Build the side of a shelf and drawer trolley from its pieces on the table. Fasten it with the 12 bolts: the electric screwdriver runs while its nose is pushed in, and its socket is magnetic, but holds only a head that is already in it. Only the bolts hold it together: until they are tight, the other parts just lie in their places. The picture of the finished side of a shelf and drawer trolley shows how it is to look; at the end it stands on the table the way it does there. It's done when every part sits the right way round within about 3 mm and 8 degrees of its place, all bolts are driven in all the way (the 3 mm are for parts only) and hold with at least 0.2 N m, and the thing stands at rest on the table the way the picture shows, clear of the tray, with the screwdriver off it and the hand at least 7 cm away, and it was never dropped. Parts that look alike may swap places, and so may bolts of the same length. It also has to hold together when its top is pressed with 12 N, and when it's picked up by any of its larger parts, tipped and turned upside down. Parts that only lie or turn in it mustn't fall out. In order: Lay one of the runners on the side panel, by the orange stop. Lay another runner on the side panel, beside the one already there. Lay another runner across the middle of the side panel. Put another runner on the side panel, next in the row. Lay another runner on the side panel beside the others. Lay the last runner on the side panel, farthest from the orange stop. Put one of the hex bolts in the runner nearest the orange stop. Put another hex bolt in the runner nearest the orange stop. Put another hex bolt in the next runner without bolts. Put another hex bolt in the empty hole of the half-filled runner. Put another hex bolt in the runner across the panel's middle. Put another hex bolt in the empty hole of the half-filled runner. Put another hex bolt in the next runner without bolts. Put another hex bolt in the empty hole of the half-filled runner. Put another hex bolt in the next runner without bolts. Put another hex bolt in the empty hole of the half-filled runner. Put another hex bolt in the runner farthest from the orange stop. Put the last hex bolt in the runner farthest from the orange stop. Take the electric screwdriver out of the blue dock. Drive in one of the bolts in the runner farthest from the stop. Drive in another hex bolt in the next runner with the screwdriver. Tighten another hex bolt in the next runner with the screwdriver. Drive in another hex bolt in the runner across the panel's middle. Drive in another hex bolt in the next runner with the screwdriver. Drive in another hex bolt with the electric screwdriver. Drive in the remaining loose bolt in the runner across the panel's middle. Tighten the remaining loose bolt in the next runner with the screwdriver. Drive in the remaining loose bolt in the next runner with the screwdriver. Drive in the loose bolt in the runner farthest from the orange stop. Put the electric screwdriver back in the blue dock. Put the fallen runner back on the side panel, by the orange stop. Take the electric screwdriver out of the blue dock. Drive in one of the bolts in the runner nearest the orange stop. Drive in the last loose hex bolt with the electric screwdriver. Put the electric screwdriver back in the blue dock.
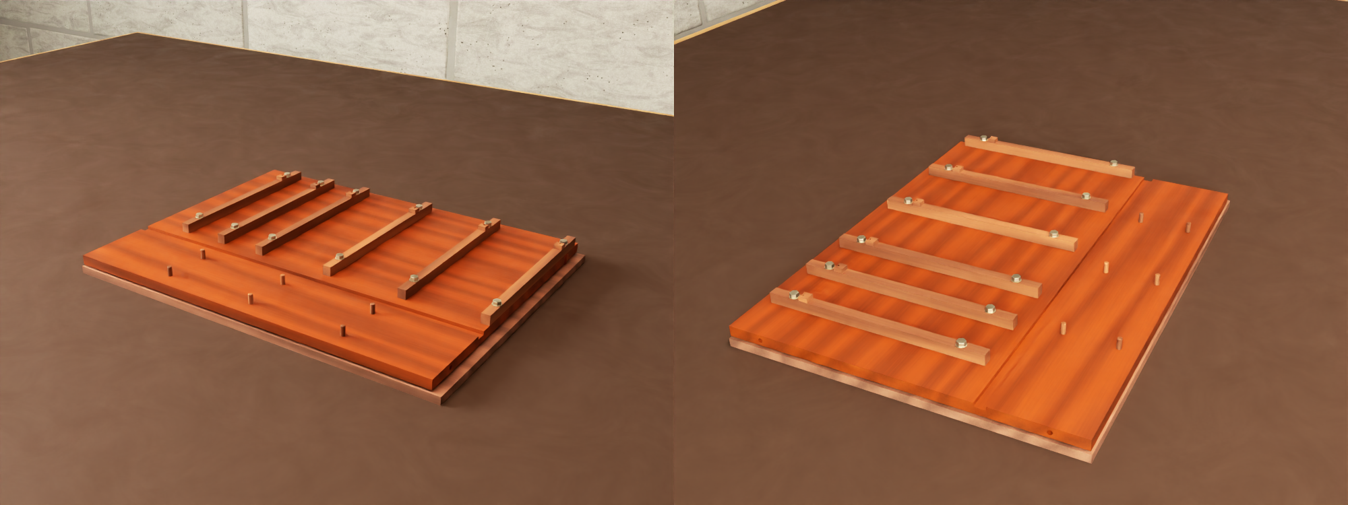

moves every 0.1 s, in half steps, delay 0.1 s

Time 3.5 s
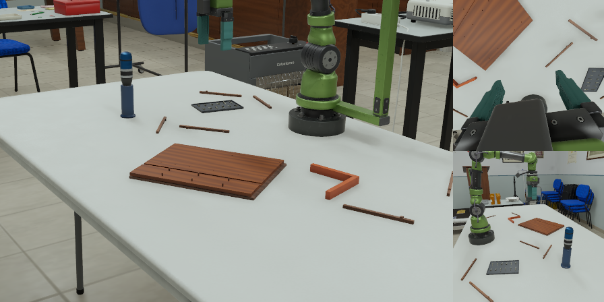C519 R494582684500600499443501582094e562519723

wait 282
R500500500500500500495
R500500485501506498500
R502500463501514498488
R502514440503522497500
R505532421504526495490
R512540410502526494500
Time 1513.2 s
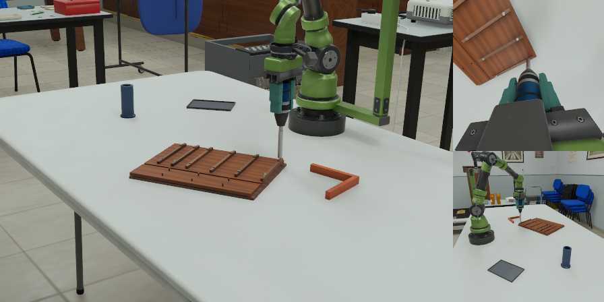C519 R536613642500600500564500577038e552522711

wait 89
R500502500
R502506501
R500508500
R500510500
hold
hold
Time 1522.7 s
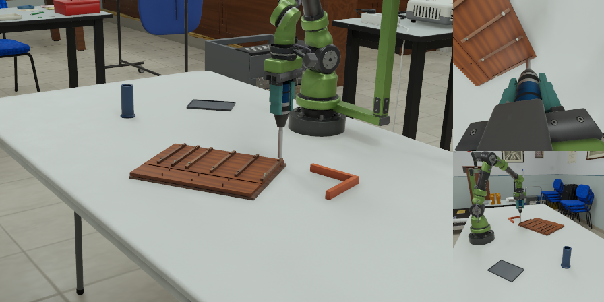C519 R536613642500600500564500577038e551523711

hold
hold
hold
hold
hold
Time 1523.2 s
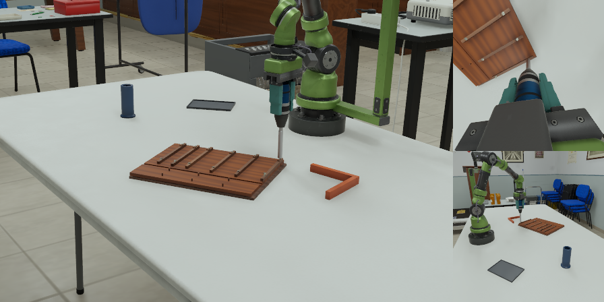C519 R536613642500600500564500577038e551523711

hold
R500506500
R500508500
hold
hold
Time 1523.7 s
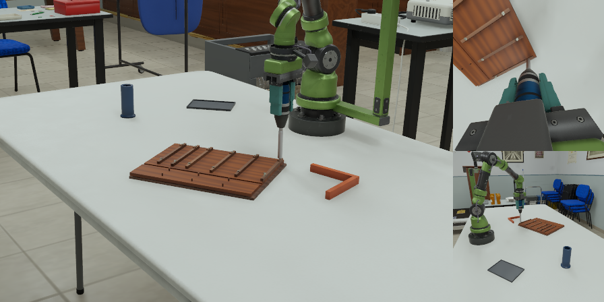C519 R536614642500600500564500577038e551523711

hold
hold
R501500502
R501496502
hold
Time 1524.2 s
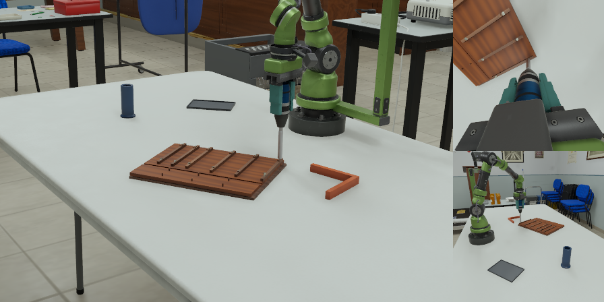C519 R536613642500600500564500577038e551523711

hold
hold
R500500500
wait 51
R500504500
R502508501
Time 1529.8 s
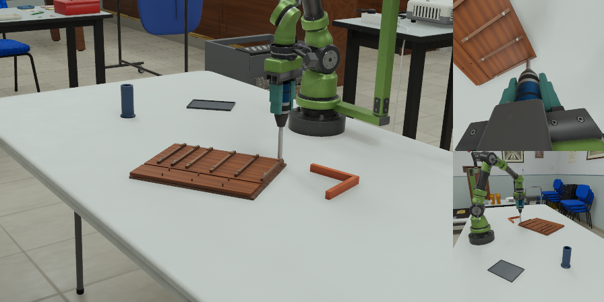C519 R536613642500600500564500577038e552523711

R502510501
hold
R502508501
hold
R500506500
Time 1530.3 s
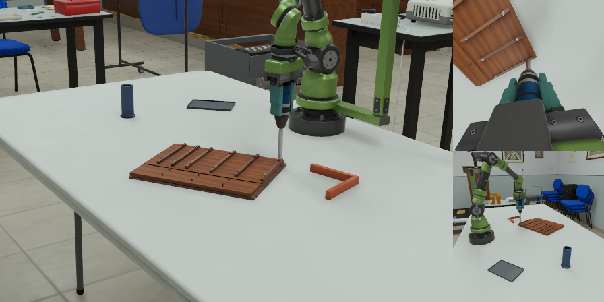C519 R536614642500600500564500577038e551523711

R501506498
hold
R500506500500500500500
R500506500
R500508500
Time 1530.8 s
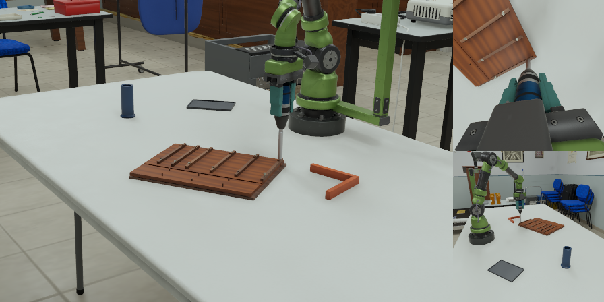C519 R536614642500600500564500577038e551523710

hold
hold
hold
hold
hold
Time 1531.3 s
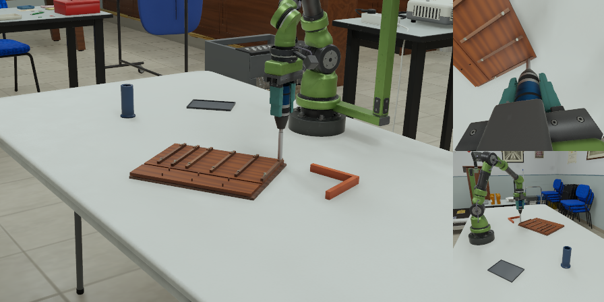C519 R536614642500600500564500577038e551523710

R501506502
hold
R502508501
R502508501
hold
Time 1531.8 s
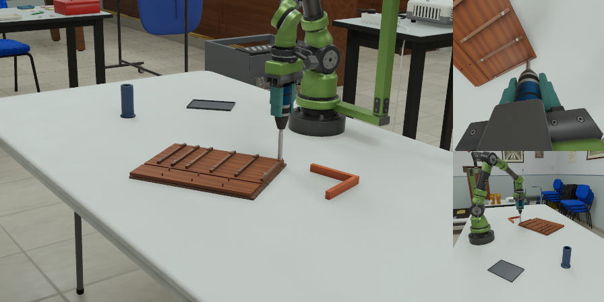C519 R536615642499600500564500577038e551523710

hold
hold
R499508502
hold
hold
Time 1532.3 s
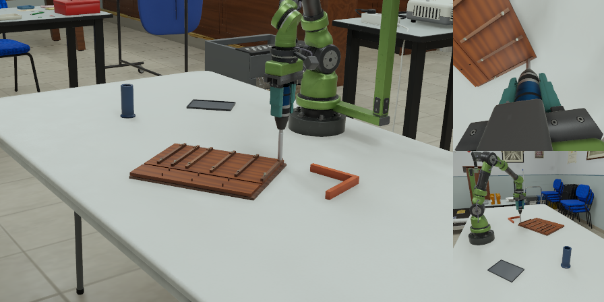C519 R536615642500600500564500577038e551523710

R500506500
hold
hold
hold
hold
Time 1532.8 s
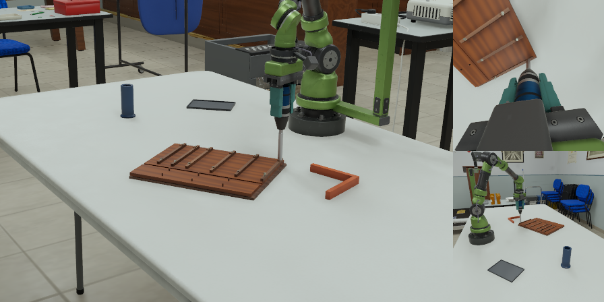C519 R536615642500600500564500577038e551523710

hold
hold
hold
hold
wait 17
R500504500500498500500
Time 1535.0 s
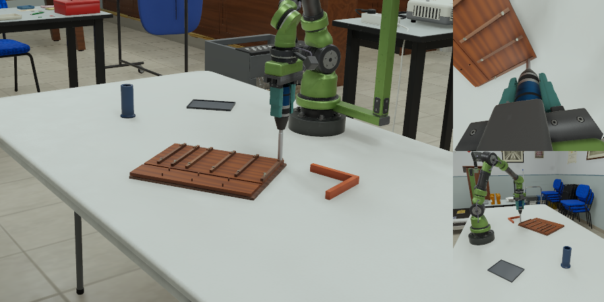C519 R536615642500600500564500577038e551523710

R500502500500494500500
R500500500500490500500
R500498500
R500498500
R500498500
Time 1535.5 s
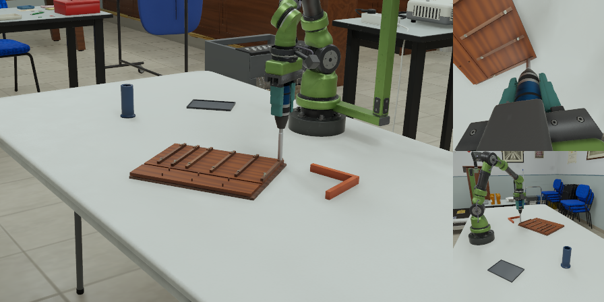C519 R536614642500600500560500580038e551523710

R499496502
hold
R500494500
R500492500
R500492500
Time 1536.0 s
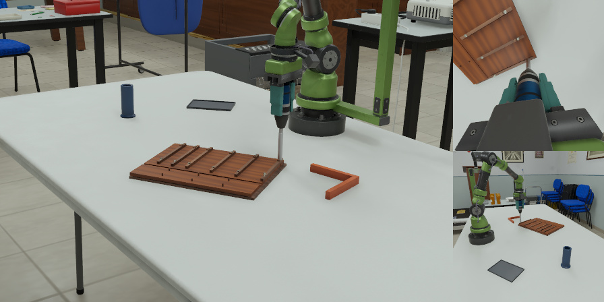C519 R536614642500600500560500580038e551523711

hold
hold
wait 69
R500496500
R500488500500506500500
R498480493500510500500
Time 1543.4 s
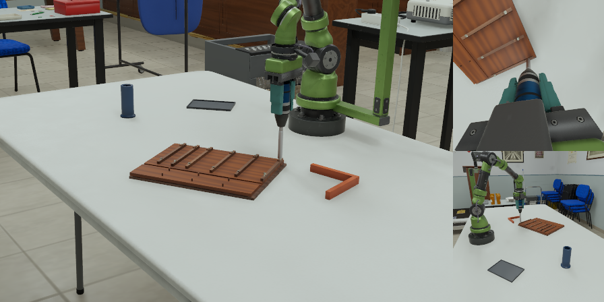C519 R536612642500600500562500579038e552522711

R486478469
R474482445500500500500
R468490429498496499500e445534450
R463496423498494499500
R462498427
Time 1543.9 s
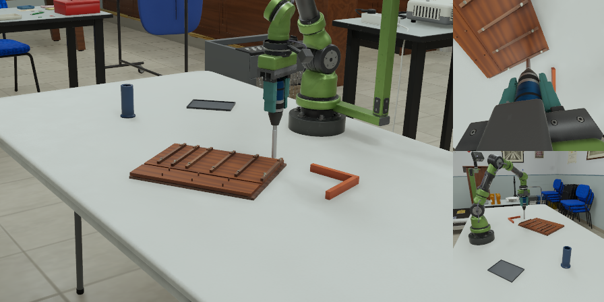C519 R529609628500600500562500579038e542529701

R464498436499496502500
R471498448
R479496465
R490496483
R497498495
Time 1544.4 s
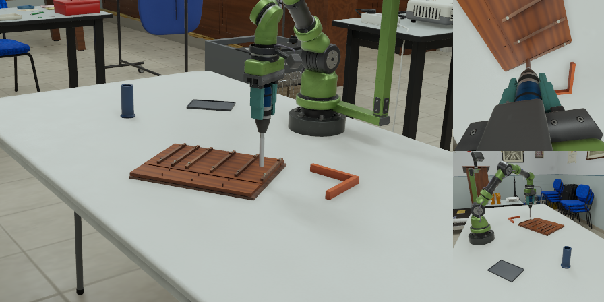C519 R522609616500600500560500580038e537536691

hold
hold
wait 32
R505502497
R512506493
R513508491
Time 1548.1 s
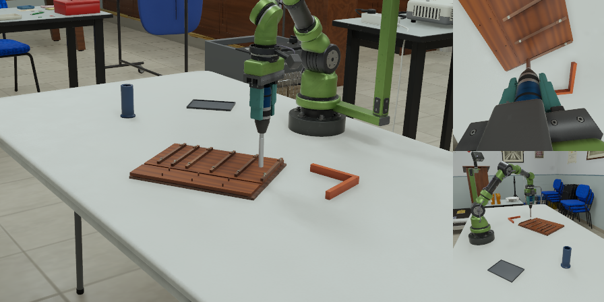C519 R523609615499600500560500580038e537537690

R510508492
R507506498
R504504499
R500500500
R498500499
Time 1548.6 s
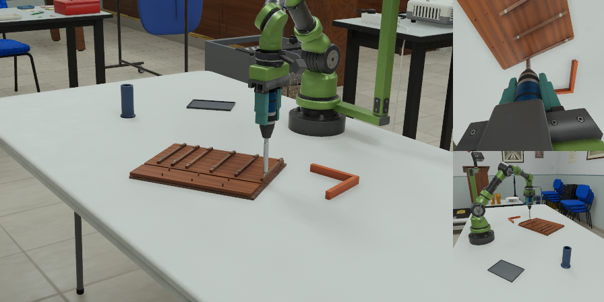C519 R525611614499600500560500580038e538538689

R498502501
hold
R498500499
R498500499
hold
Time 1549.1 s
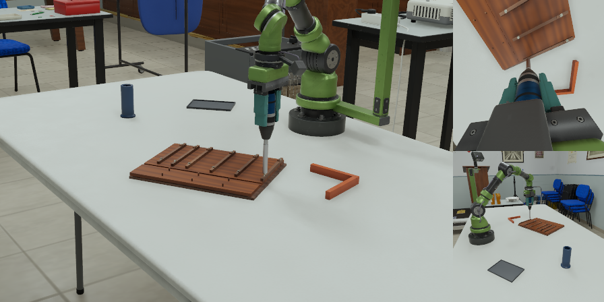C519 R525612614499600500560500580038e537538689

hold
R499498502
R498500501500492500500
R498498501500454500500
R499498502499414502500
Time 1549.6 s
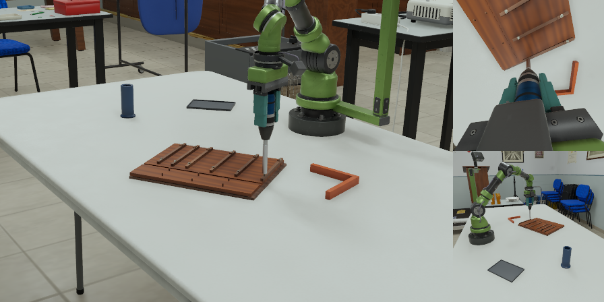C519 R524613614500600500558500581038e537538689

R500498500499396502500e481506507
R500498500500400500500
R498498499500438500500
R500498500500478500500
hold
